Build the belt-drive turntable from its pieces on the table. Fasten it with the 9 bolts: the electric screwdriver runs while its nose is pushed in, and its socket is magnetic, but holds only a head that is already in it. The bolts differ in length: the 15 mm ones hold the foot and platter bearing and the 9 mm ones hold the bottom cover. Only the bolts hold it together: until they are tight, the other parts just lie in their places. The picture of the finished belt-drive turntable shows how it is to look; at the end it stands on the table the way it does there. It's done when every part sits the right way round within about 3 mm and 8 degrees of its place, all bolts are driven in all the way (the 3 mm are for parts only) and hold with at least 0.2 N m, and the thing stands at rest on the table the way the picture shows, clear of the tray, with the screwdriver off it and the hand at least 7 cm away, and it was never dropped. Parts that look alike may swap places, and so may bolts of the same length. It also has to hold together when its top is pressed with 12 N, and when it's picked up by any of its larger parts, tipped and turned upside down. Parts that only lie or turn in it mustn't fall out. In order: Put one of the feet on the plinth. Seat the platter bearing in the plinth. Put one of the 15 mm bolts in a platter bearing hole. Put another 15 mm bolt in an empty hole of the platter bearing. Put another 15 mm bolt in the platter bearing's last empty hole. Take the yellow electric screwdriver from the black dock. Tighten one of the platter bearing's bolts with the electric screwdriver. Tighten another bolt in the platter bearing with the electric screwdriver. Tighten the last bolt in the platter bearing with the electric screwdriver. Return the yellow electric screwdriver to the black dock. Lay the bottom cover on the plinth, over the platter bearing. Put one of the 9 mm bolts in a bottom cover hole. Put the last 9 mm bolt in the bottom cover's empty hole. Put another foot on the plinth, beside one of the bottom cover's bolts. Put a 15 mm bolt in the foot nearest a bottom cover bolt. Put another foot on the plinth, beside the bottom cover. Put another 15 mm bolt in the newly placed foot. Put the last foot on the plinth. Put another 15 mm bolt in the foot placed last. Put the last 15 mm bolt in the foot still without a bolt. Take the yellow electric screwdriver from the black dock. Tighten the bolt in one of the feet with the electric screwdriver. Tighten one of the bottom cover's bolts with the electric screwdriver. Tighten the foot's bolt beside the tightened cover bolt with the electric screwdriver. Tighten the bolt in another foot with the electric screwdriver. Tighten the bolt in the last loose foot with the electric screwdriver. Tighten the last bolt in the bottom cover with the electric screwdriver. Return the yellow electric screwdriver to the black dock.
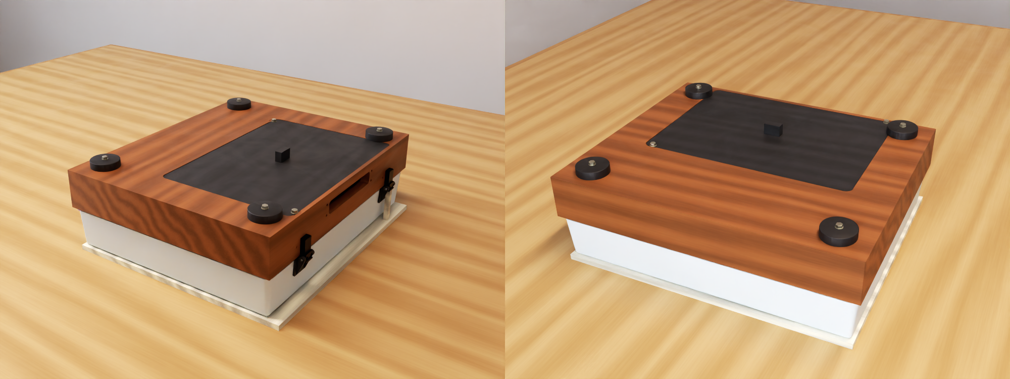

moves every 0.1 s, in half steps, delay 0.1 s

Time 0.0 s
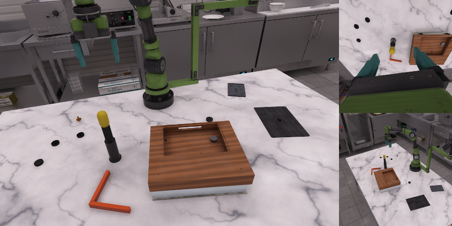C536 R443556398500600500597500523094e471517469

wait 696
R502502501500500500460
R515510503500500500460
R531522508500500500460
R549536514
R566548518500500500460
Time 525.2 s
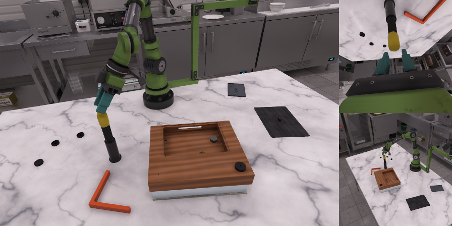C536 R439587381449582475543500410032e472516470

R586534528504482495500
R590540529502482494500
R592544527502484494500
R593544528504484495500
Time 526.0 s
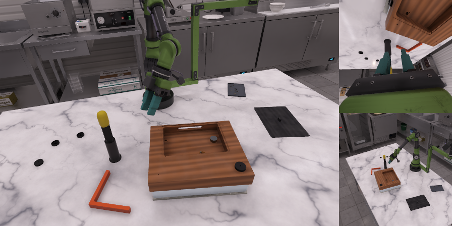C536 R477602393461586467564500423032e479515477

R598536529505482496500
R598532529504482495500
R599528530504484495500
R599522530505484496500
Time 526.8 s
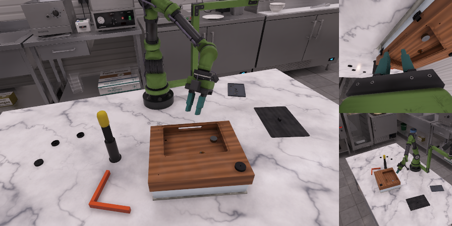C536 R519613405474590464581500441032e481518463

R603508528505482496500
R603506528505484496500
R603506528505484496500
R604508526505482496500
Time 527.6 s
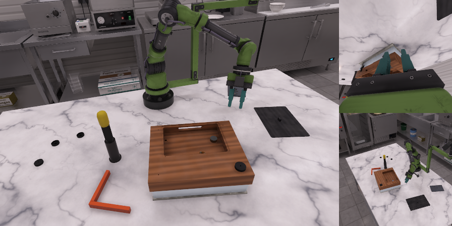C536 R563617417486593466593501464032e501531443

R599528520505484496500
R601530521505482496500
R599532520504482498500
R597534519504482498500
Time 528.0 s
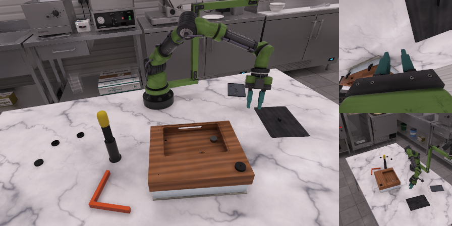C536 R585622422491594468597501475032e516542440

R597536519505482496500
R596538518505482496500
R594540517504482498500
R583542516504482498500
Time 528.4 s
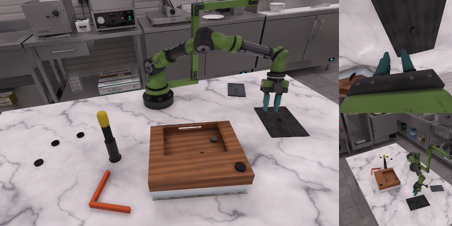C536 R605630426496596471599501488032e532557442

R559540511504482498500
R536534504504486498500
R517526500
R506518499
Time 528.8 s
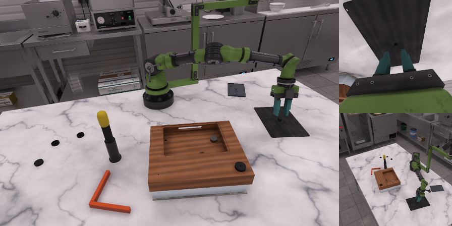C536 R618638429499597474600501499032e542571447

R500508497
hold
hold
hold
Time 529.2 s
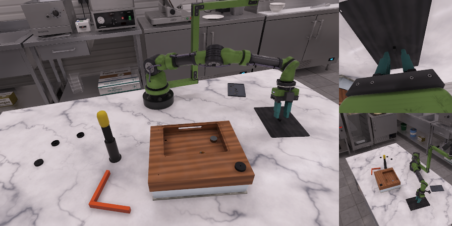C536 R619641429500597474600500500032e542572447

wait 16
R500504500
R500508500
R498510499
R500508500
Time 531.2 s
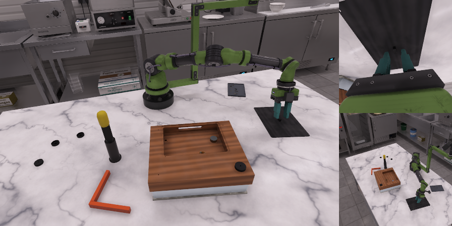C536 R619642429500597474600500500032e542573447

R500508500
R499508502
R497506500
R500506500
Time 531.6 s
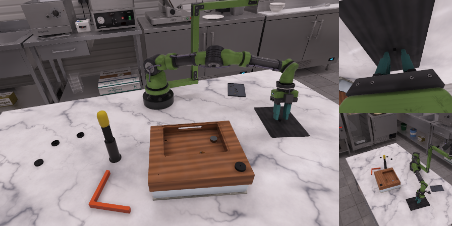C536 R619643429500597474600500500032e542573446

R501506498
R500506500
R500504500
hold
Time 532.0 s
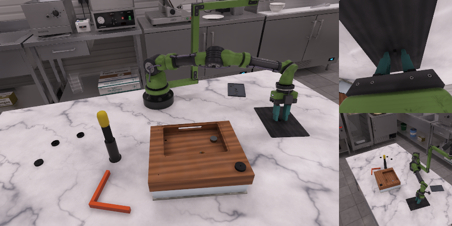C536 R618645429500597474600500500032e542574446

R500500500500500500468
R500500500
hold
hold
hold
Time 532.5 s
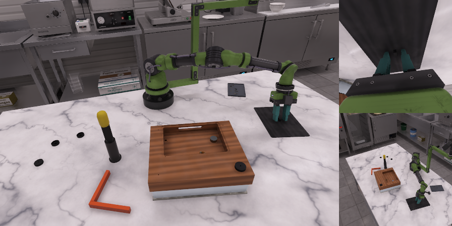C536 R618645429500597474600500500027e542574446

hold
hold
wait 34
R500496500
R500482500
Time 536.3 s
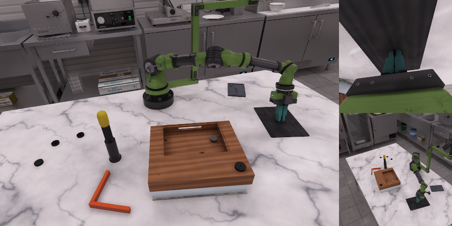C536 R618645429500597474600500500007e542574446

R498460499
R491434496
R477418491500502500500
R454414479499508502500
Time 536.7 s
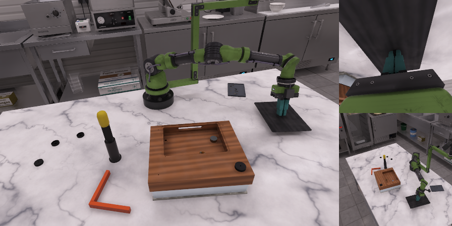C536 R617635428500597474600500500007e541569446

R435422470499516502500
R420436464499526502500
R409452459500534503500
R404468452500538503500
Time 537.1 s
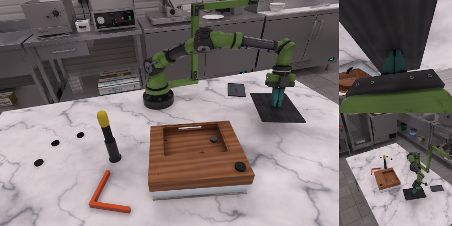C536 R603619422496596473599500486007e530555441

R402480451500538503500
R402488451500538503500
R400492450499538502500
R398492450499538502500e435468487
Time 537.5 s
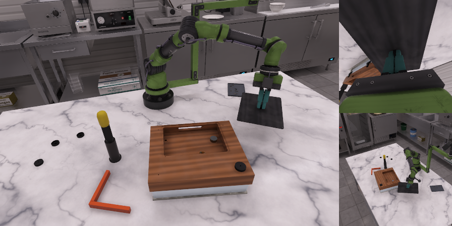C536 R582615412488596475592501460007e516544437

R399490451500540503500
R403490454500540503500
R404492455500540503500
R403492457500542503500e447482498
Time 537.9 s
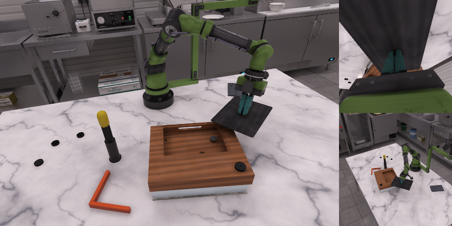C536 R564614403482596479579501438007e503537436

R400490454500542503500e441490486
R400490454500542503500e434498479
R399490456500544500500e432504478
R397496457500546500500e433506481
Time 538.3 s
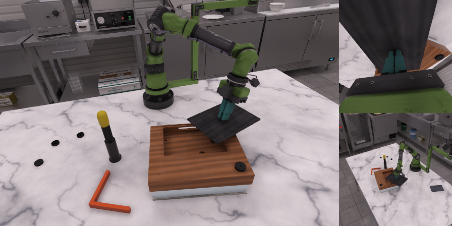C536 R540611392474596487553502415007e490534434

R397500457500544503500e437510481
R405504461500544503500e443516480
R416508466500544500500e449518482
R440516476500538500500
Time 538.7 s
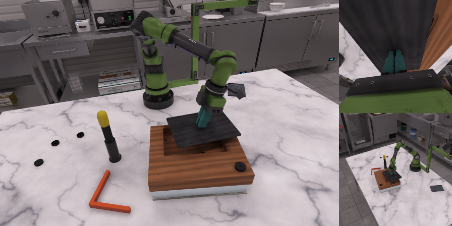C536 R521611384471596495526503404007e476536430

R466522485500528500500
R486524492
R495522496
R500512500499500502500
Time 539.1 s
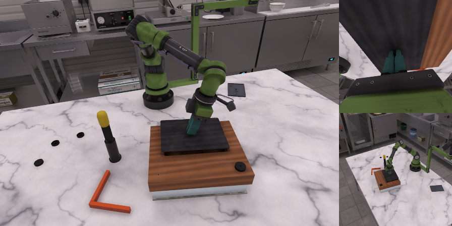C536 R512616380471596501505503400007e472539427

hold
R500500500500500500500
R500500500
hold
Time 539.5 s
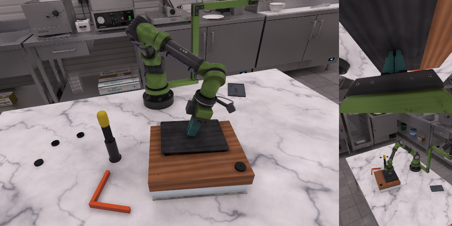C536 R512617380471596501505503400007e472539427

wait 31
R500502500
R500506500
R500508500
R500506500
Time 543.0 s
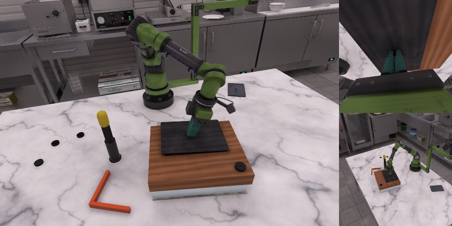C536 R512618380471596501505503400007e472540427

R500506500
R500506500
R500504500
R501502498
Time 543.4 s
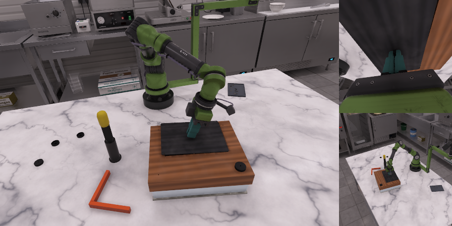C536 R512619380471596501505503400007e472540426

R500502497
R501502496
R501502496497500500500e496506495
hold
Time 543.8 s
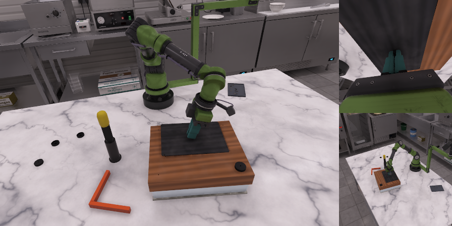C536 R512620380471596501505503400007e472541426

R500502500497500500500
R500502500497500500500
R502502501497500500500
hold
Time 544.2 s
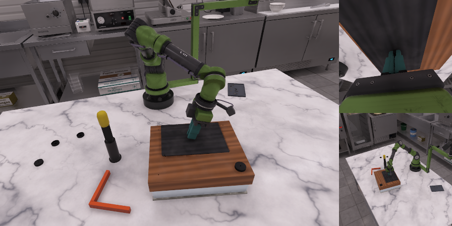C536 R513620380471596499505500400007e471541426

R504502501
R504502501500500500500
R503502502500500497500
R503502502
